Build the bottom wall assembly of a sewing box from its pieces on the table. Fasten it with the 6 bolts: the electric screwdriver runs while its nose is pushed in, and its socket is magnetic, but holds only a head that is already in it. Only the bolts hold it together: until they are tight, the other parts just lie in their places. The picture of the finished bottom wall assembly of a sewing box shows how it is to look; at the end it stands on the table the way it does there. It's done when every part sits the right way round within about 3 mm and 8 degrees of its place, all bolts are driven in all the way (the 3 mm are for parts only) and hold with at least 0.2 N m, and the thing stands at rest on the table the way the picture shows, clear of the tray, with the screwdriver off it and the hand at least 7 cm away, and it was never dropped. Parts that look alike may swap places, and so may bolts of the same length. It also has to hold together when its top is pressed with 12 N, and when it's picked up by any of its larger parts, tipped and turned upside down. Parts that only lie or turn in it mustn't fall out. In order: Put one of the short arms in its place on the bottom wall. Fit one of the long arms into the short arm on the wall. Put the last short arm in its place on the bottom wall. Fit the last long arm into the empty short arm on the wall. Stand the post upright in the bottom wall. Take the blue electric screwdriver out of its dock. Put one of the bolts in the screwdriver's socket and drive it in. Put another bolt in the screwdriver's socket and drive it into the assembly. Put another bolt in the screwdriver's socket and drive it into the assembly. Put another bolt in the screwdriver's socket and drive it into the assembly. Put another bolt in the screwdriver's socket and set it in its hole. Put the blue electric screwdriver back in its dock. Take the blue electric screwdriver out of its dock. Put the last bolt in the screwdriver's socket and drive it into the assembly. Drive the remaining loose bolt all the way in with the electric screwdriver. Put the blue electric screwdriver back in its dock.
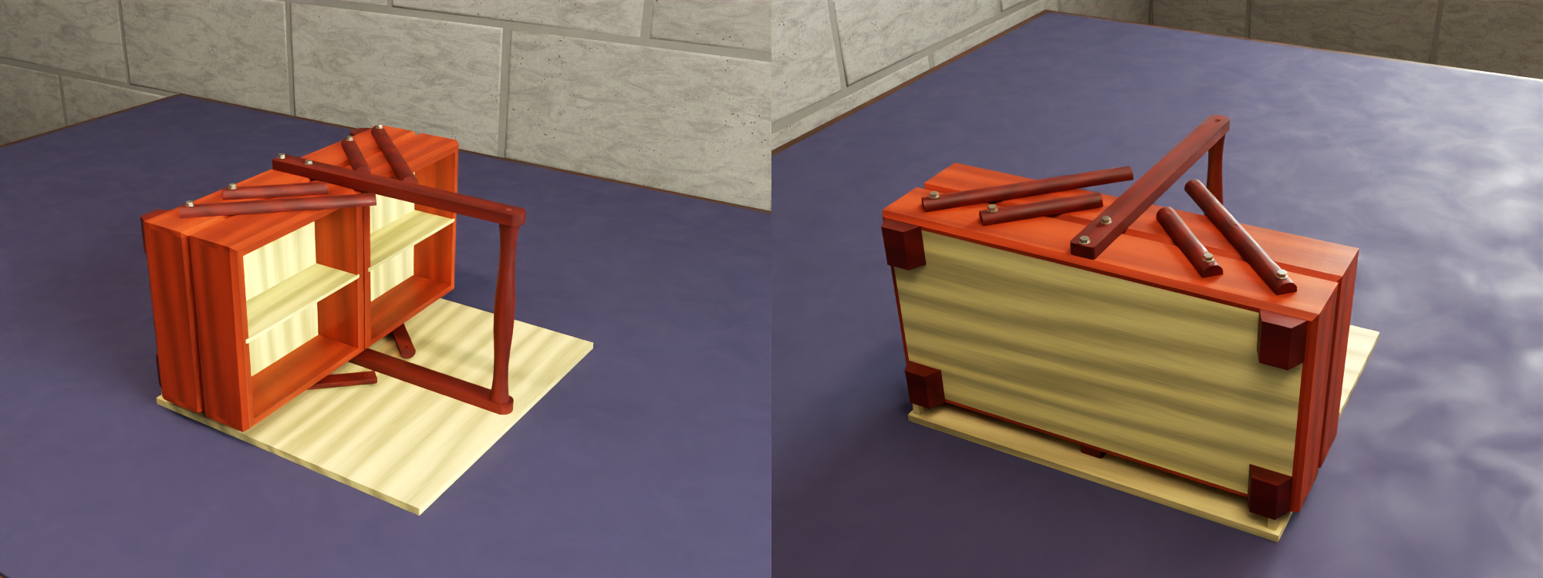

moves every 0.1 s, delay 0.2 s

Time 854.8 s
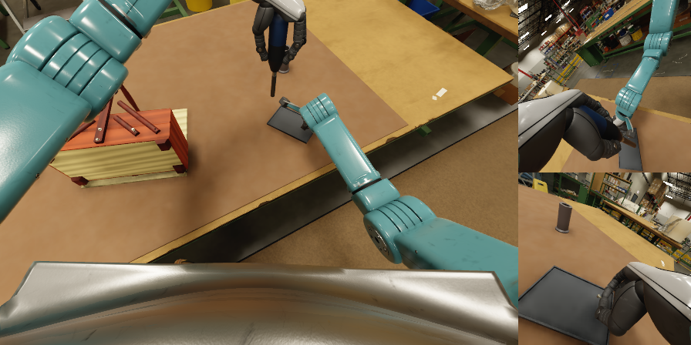C562 R537644371480597517566500575000t518540605i519553607m507545563e560598277 L508574358500600498400500503028t515481624i524439625m507439625e442549312

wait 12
R500499500
R499495500502497502500
R497490499503494505500e515502496 Lt501487498
R496485498505491508500e525501495 Li498509497
R494481498506489510500e529500494
R493479497506487511500
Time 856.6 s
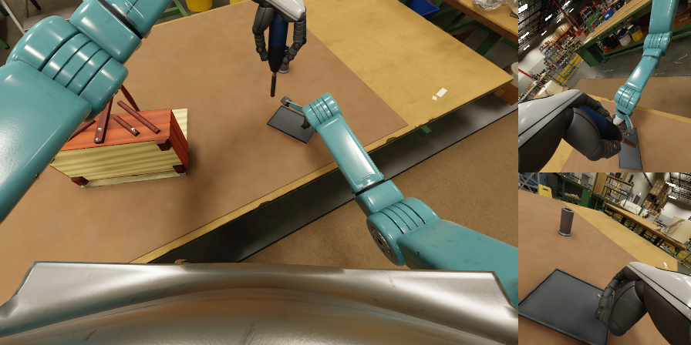C562 R536642371476595518563501578000t518540605i519553607m507545563e563599276 L508574358500600498400500503027t515481624i524439625m506439625e442549312

R492478496507487512500
R492478497507487512500
R492480497507487512500
R492482497506488513500
R491486495505489514500
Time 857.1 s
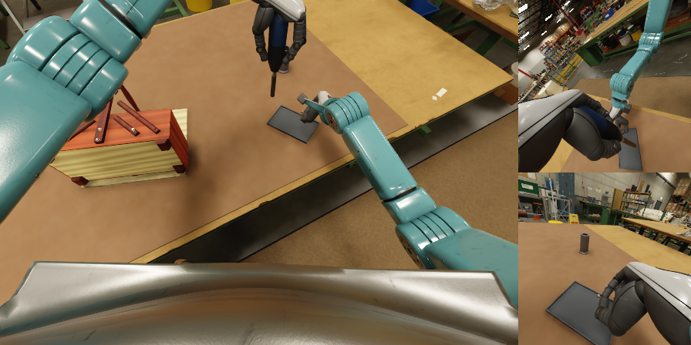C562 R532631369454586521544501590000t518540605i519553607m507545563e575599272 L508574358500600498400500503027t515481624i523439625m506439625e441549312

R489489495504490515500
R488491494504491516500
R488493494504491517500
R487494494503491517500
R487495494503491517500e512495501
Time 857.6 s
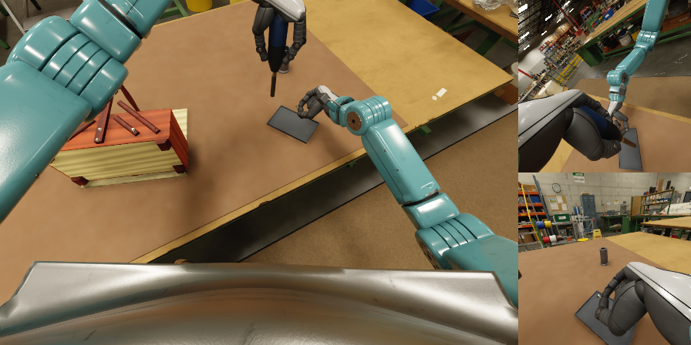C562 R525623367431570517526502597000t518540605i519553607m507545563e582599269 L508574358500600498400500503027t515481624i523439625m506439625e441549312

R486495494503491517500
R486495494503491517500
R486495494503492517500
R487496495502493517500
R487498495501494518500 Lt500487498
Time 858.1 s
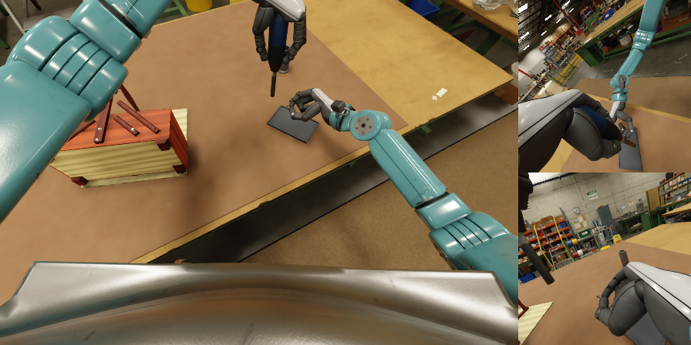C562 R517619363411545507509501600000t518541605i519553607m507545563e587597269 L508574358500600498400500503027t515481624i523439625m506439625e441549312

R487498495500494518500
R487499494500495518500
R487500494500495518500e475506502
R487500494500496518500
R488499496500496518500
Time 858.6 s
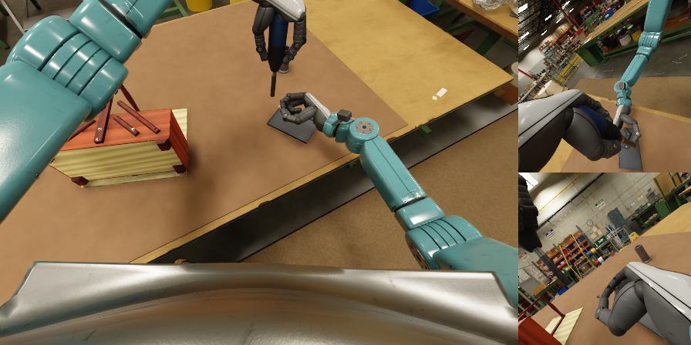C562 R510616360401515498498501600000t518541605i519553607m507545563e576601268 L508574358499600498400500503027t515481624i523439625m506439625e441549312

R488500495499496516500 L499501500
R491500497500497511500 L499508500
R495500498500499506500 L499515499
L500518499500500499500
L500516499
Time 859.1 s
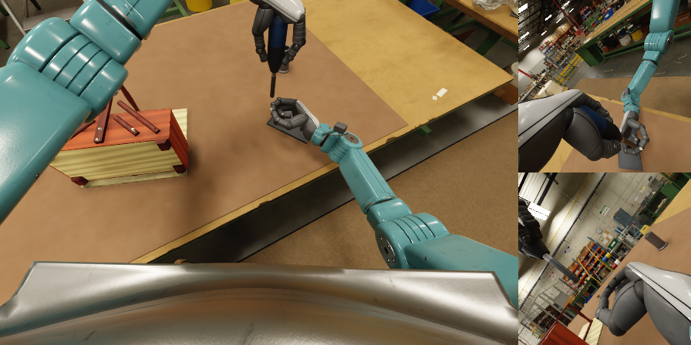C562 R504615358401486491491500600000t518541605i519553607m507545563e564601271 L508575358499600498400500503027t515481624i523439625m506439625e441550311

L500509499
hold
L500499500
hold
hold
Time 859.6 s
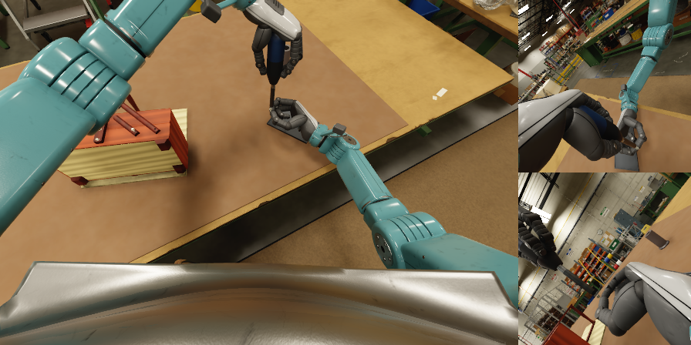C562 R504615357402484491491500600000t518541605i519553607m507545563e563601271 L508582357500600498400500503027t515481624i523439625m506439625e440554310

hold
hold
hold
hold
hold
Li498508497
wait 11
Lt499487498
hold
hold
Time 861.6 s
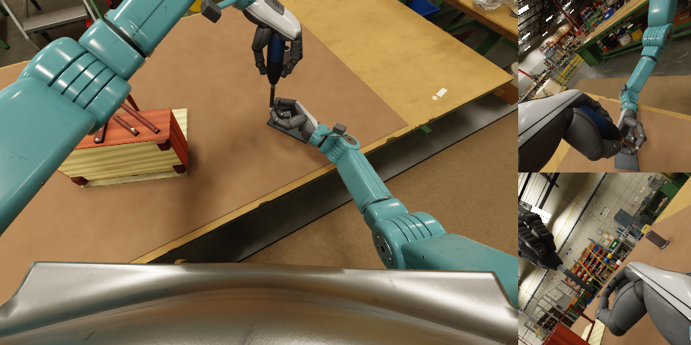C562 R504615357402484491491500600000t518541605i519553607m507545563e563601271 L508582357500600498400500503028t515481624i523439625m506439625e440554310

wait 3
Lt500486498
L499502500
L498505500500500499500
L498505500
hold
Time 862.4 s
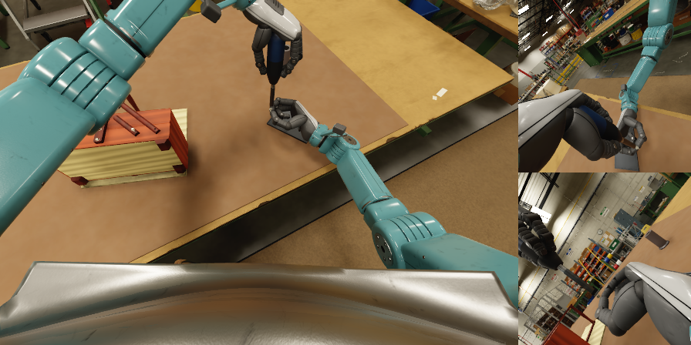C562 R504615357402484491491500600000t518541605i519553607m507545563e563601271 L508583357501600498400501503028t514481624i523439625m506439625e440555310

L500500499
hold
hold
hold
hold
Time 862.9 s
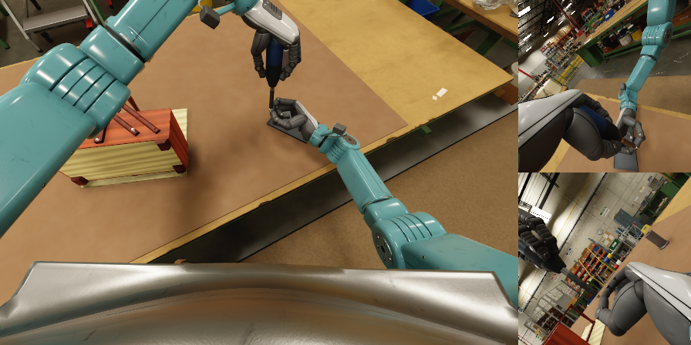C562 R504615357402484491491500600000t518541605i519553607m507545563e564601271 L508584357501600498400501503028t514481624i523439625m506439625e439555310

hold
hold
Lt501486498
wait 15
L500500501
L500501502
L500501502
L500501500
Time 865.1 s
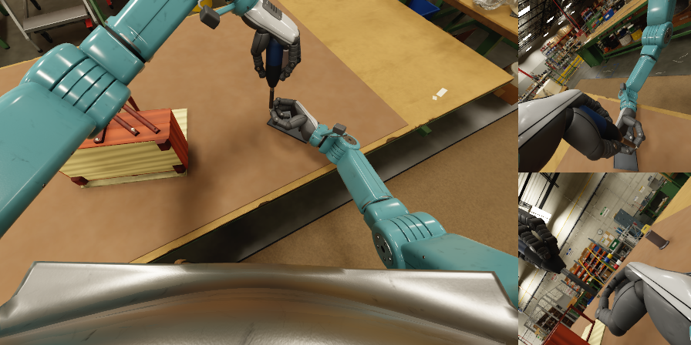C562 R504615357402484491491500600000t518541605i519553607m507545563e564601271 L508584357501600498400501503028t515481624i523439625m506439625e439555310

L499500499
Rt501504498 L499500498
R500499500 L499500498t500487498
L501500498
hold
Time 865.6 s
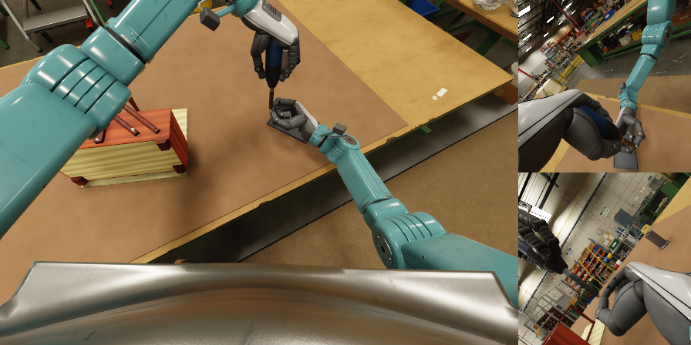C562 R504615357402484491491500600000t518541605i519553607m507545563e564601271 L507585358501600498400501503028t515481624i523439625m506439625e439556310

L502499499
L502499501i499507498
L501500502t500486498
hold
L499499500
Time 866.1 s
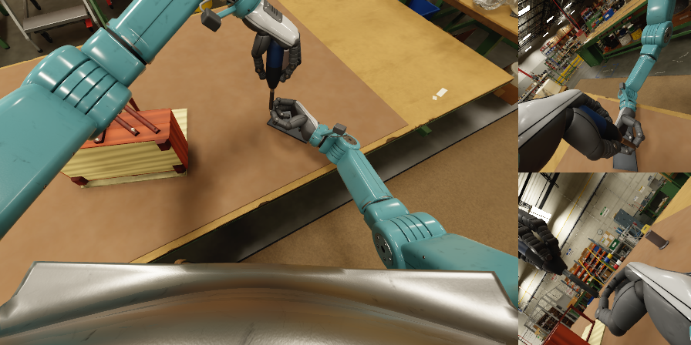C562 R504615357402484491491500600000t518540605i519553607m507545563e564601271 L508585357501600498400501503028t515482624i523439625m506439625e440556310

hold
L498499499
L499500499
L500500499
Li499508497
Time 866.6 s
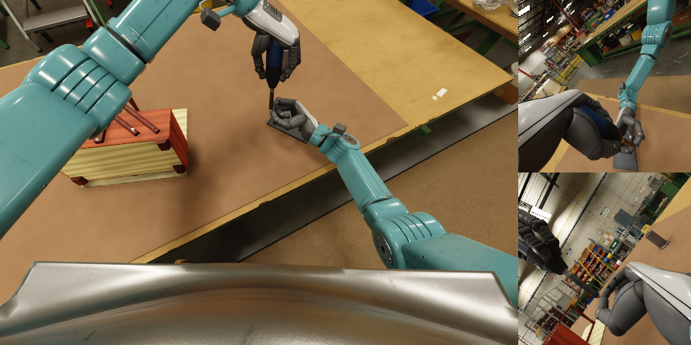C562 R504615357402484491491500600000t518540605i519553607m507545563e564601271 L507585357501600498400501503028t515481624i523439625m506439625e439556310

L501499500
hold
hold
L500500501
hold
L500499500500495500500
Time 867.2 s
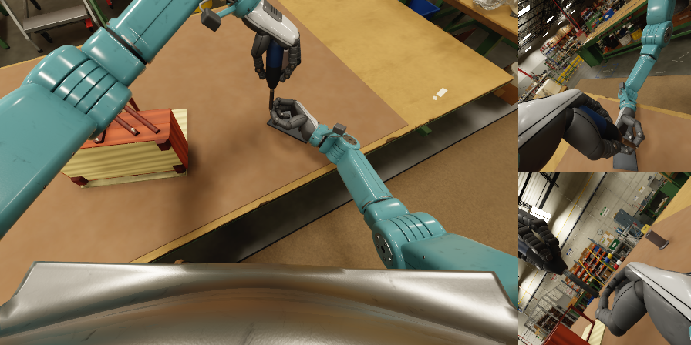C562 R504615357402484491491500600000t518540605i519553607m507545563e564601271 L508585357501600498400501503028t515481624i523439625m506439625e439556310

L500499500500488500500
L500499500500482500500
Rt501506498i501494497 L500500501500480500500
L500500501500480500500
L500499501501481500500i499507498
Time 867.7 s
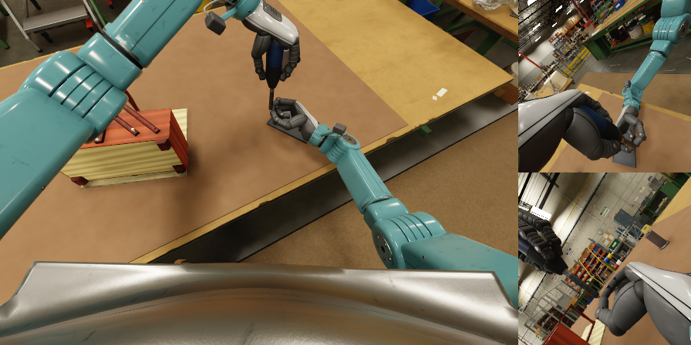C562 R504615357402484491491500600000t518540605i519553607m507545563e564601271 L508585358501600498401501484028t515481624i523439625m506439625e435559309

Rt501506497 L499499501501481499500
L499500500500481499500
L500500501500480500500
L500500501500480500500
L500499501500480500500
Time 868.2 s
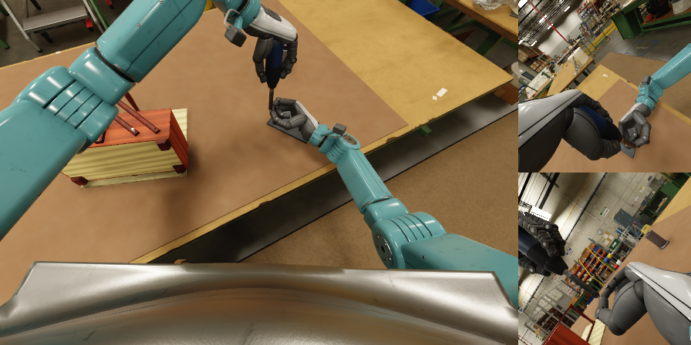C562 R504615357402484491491500600000t518541606i519553607m507545563e564601271 L507585358502600498413501451028t515481624i523439625m506439625e432562307

L499499500500481500500
L500500500500481500500
L500500500500480500500
L500499501500480500500
L499499501500481500500
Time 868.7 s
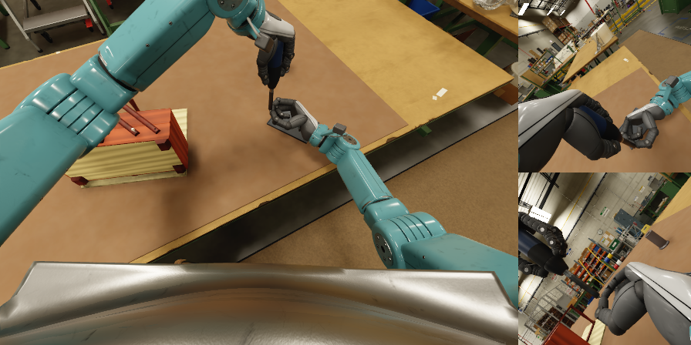C562 R504615357402484491491500600000t518541606i519553607m507545563e564601271 L507585359502600499433500426028t515481624i523439625m506439625e432564307

L499499500500486500500
L500499500500493500500
L500500500
hold
hold
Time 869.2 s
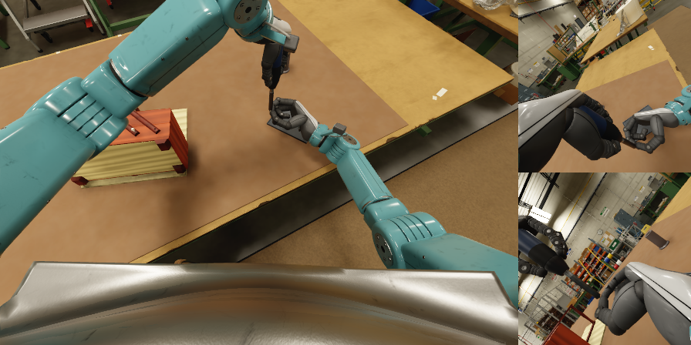C562 R504615357402484491491500600000t518541606i519553607m507545563e564601271 L507585359502600499456500410028t515481624i523439625m506439625e435565307

hold
hold
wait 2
Le533536482
hold
hold
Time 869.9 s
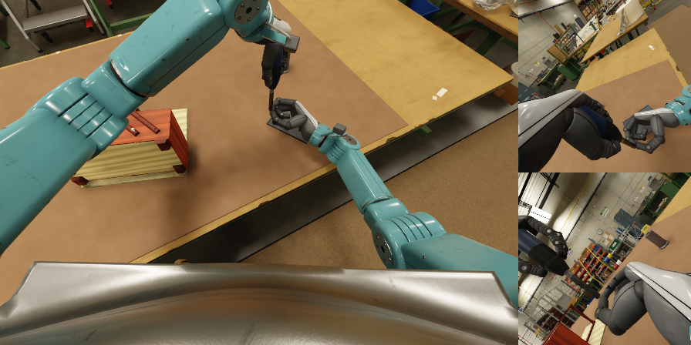C562 R504615357402484491491500600000t518541606i519553607m507545563e564601271 L507585359502600500456501410028t515482624i523439625m506439625e435565307

hold
hold
hold
L500498500
hold
